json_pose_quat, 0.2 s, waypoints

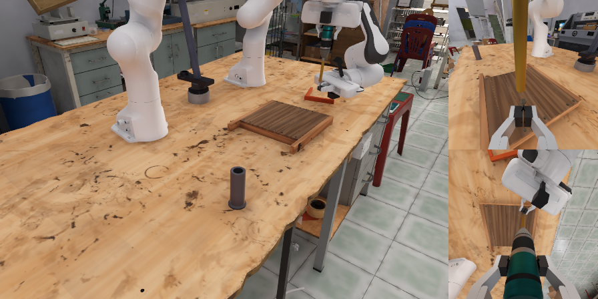R 507 126 328, 0 0 -100, 100 0 0, 35. L 512 137 127, -50 -86 -8, -87 50 0, 2. Camera 935 -1072 560, -51 70 -50, 80 59 0
{"right": {"position": [0.507, 0.126, 0.328], "rotation": [0.001, 0.707, 0.708, 0.000], "gripper": 0.035}, "left": {"position": [0.512, 0.137, 0.127], "rotation": [0.586, 0.371, -0.636, 0.338], "gripper": 0.002}}

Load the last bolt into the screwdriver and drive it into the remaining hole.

{"right": {"position": [0.507, 0.126, 0.329], "rotation": [0.007, 0.706, 0.709, -0.001], "gripper": 0.000}, "left": {"position": [0.510, 0.135, 0.129], "rotation": [0.587, 0.370, -0.636, 0.337], "gripper": 0.003}}
